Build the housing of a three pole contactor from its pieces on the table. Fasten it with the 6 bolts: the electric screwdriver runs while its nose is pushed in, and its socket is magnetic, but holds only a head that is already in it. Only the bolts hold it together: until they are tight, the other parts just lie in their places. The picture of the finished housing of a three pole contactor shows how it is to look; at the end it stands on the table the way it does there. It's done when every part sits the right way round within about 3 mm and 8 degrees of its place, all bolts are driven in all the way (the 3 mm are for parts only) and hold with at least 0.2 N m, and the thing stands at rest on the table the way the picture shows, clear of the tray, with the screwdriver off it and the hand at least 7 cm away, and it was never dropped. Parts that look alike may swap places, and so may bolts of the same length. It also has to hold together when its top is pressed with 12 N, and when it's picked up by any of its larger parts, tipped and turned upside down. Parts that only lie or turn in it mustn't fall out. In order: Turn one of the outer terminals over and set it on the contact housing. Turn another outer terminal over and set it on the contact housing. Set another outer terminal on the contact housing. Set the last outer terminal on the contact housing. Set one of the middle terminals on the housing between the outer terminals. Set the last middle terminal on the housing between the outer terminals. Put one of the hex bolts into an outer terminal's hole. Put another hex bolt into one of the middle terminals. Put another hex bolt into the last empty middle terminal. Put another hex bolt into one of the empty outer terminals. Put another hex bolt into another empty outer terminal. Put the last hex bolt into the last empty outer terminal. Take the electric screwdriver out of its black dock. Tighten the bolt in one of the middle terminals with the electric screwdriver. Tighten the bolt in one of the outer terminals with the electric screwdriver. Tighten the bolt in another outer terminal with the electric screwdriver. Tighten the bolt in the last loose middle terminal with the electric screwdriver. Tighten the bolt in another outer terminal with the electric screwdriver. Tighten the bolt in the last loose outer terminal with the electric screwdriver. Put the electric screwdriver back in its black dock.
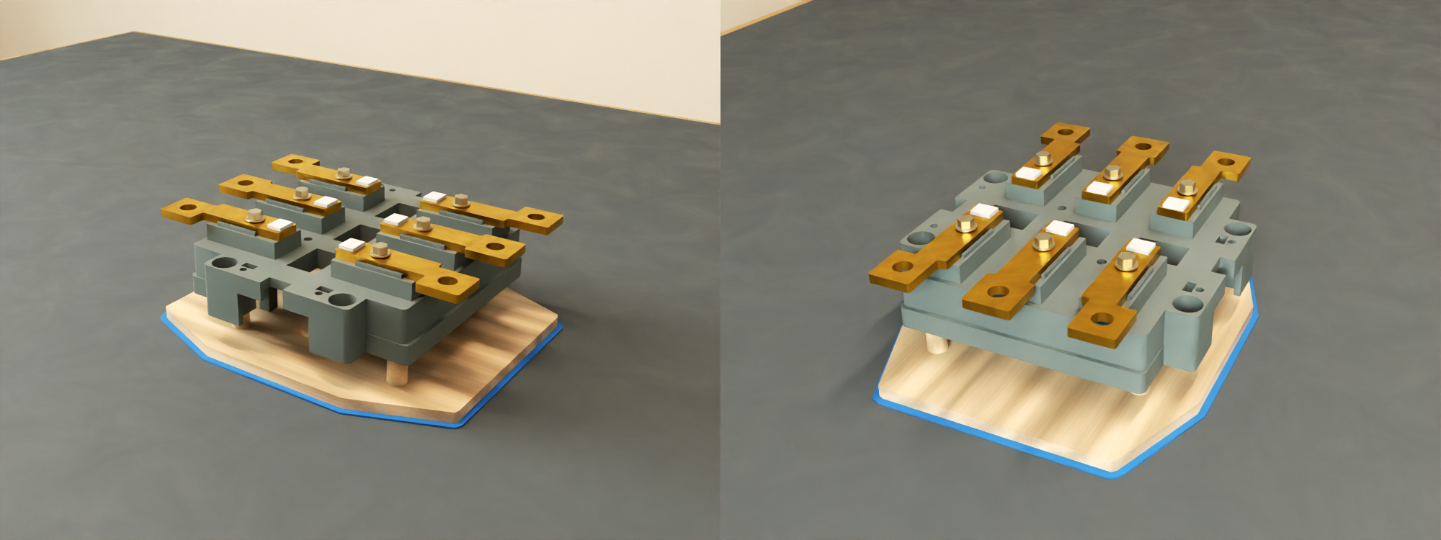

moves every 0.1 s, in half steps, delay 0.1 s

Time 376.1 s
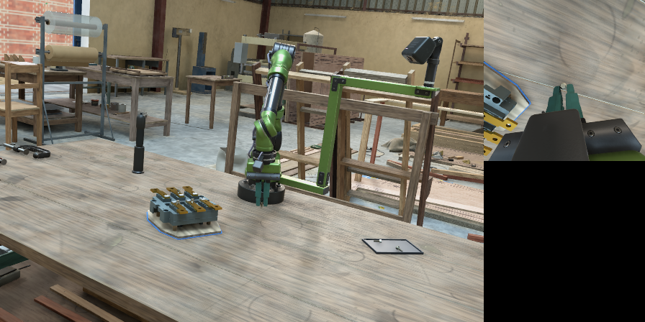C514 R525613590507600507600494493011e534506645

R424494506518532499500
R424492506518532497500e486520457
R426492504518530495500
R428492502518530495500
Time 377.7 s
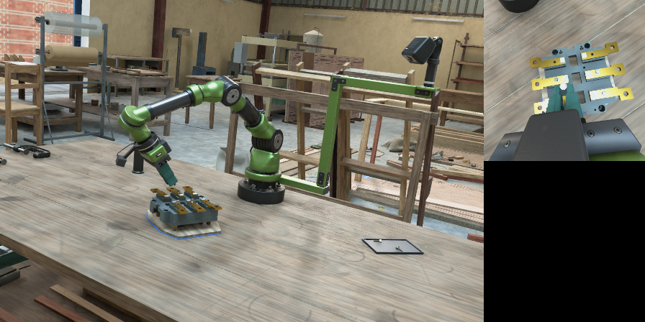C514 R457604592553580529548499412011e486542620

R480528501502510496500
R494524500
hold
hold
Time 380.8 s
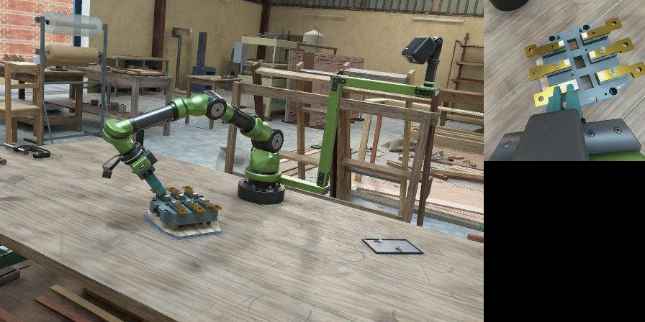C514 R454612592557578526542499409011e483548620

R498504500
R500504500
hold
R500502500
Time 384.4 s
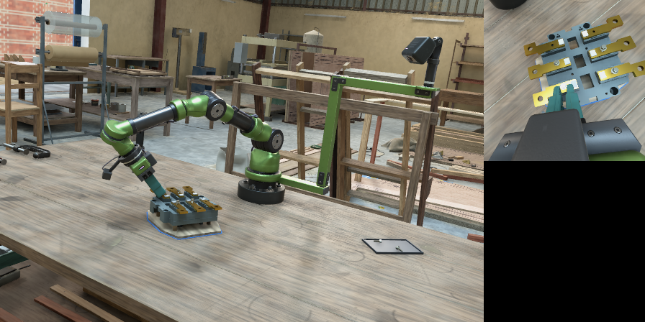C514 R454613592557578526543499410011e483548620

hold
hold
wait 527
R500500500500500500514
R500500500500500500507
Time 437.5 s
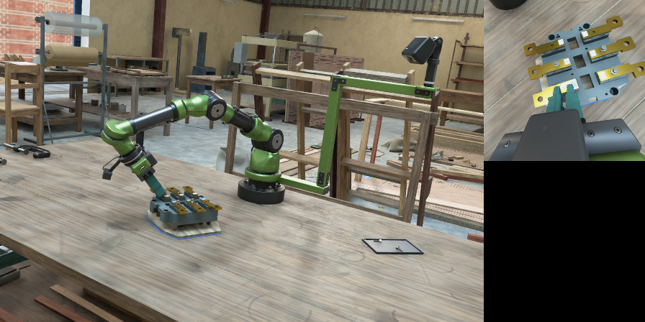C514 R454613592557578526543499410011e483548620

hold
hold
R500498500
R500486500
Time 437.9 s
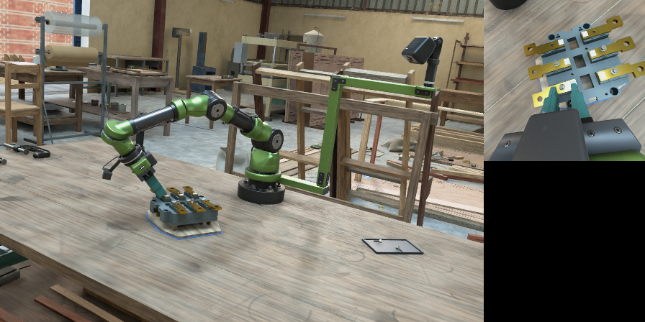C514 R454613592557578526543499410018e483548620

R504472496
R521460483498504496500
R544452468495510490500
R565456454493516486500
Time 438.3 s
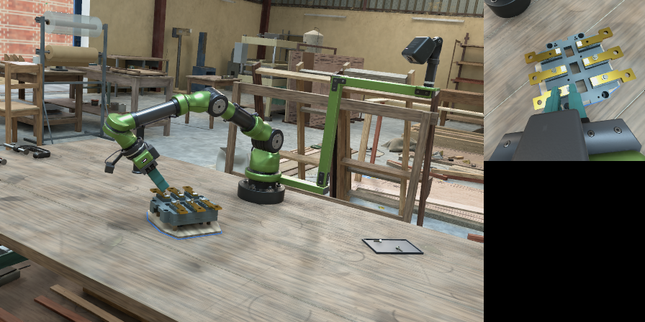C514 R457606590559577524540497409018e483545621

R582466441491518483500
R586470433489518483500
R584470431487520483500
R582472435487520485500
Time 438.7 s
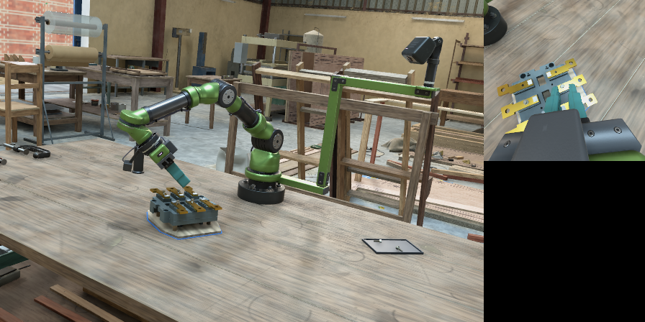C514 R477598575571570507525485404018e491536621

R586472437487518487500
R590474439487520487500
R594476441485522489500
R597480446484522493500
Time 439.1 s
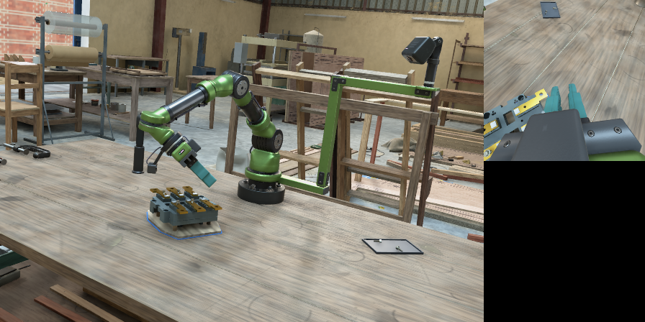C514 R497592561577562489508473404018e501528621

R597486452486522495500
R595488457486524497500
R594490463486524499504
R594494469488526503500
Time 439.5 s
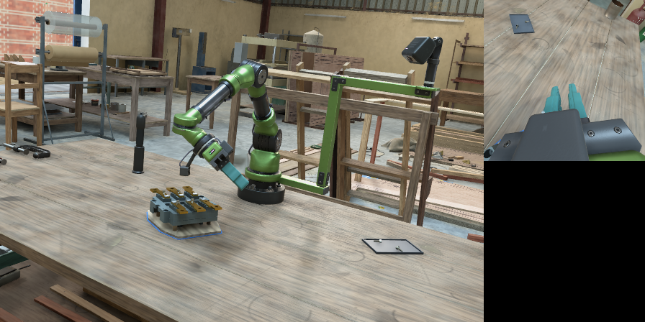C514 R518589551575558469491463408018e515519625

R596496471490528505500
R600496476490528505500
R599498482490528507500
R601502486492528508497
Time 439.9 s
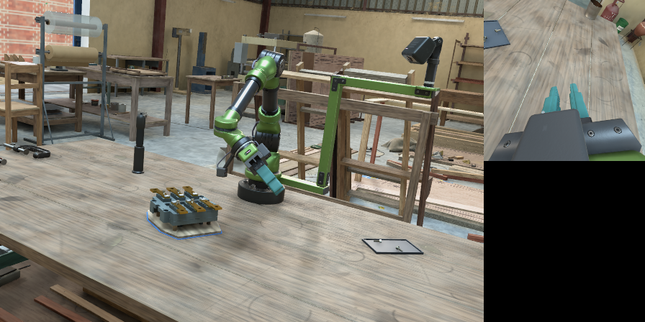C514 R538589547566558452476456414022e525513631

R601502486492530508500
R601502486493530510500
R601504488497530510500
R598510496501532510500
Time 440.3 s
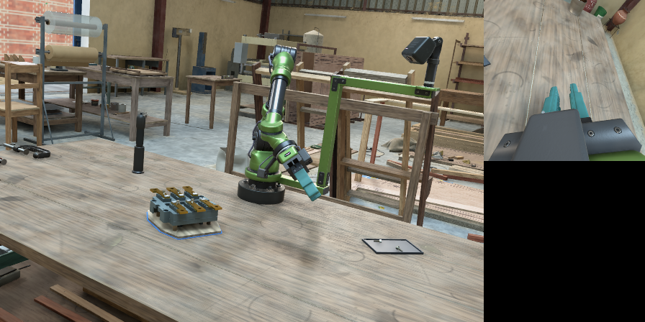C514 R560589543550558436461449423019e535508641

R592514505505534510500
R587520515511532511500
R585526521518530509500
R577530524522530507500e525512481
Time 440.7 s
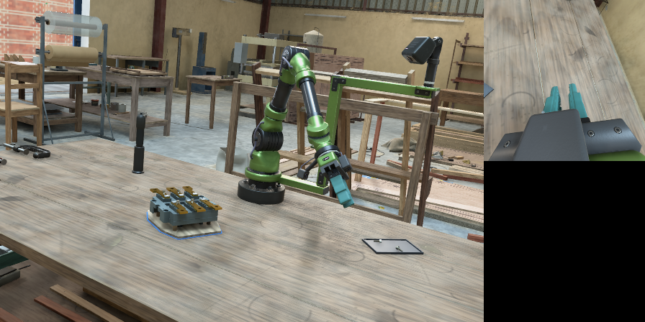C514 R581593545529566430447450431019e544507644

R571532526522530507500e514516469
R562532530524528505500
R558532535528524504500e513524457
R556536539530522504500e507528452
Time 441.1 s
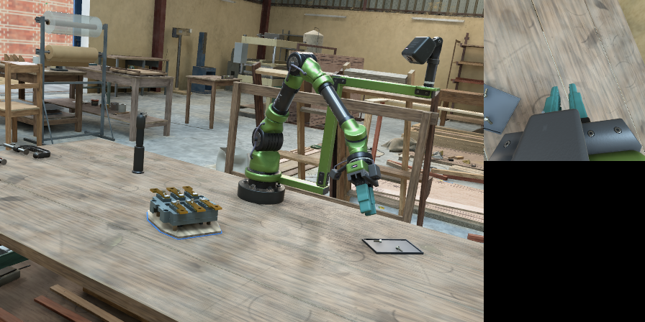C514 R596600552511578439435459436019e549511638

R550536541530520502500e509532450
R547538545532520500500e511534453
R545538545534518500504
R547536545534516500500
